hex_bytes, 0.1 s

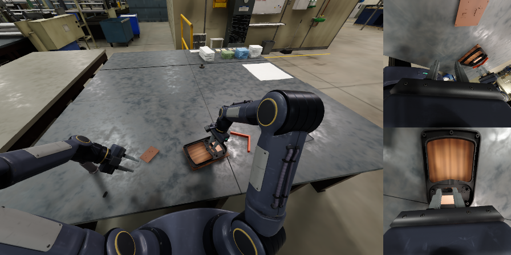R 123 596 444, -20 98 -3, -47 -7 88, 28. L -271 552 287, 61 78 11, 40 -42 81, 38. Base. Head -9 46. Camera 685, 0 72 69, 100 0 0

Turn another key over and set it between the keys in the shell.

7DC7FE88F81C7907E7C8C8A77127BC8A68DF6FDA77800800800800800
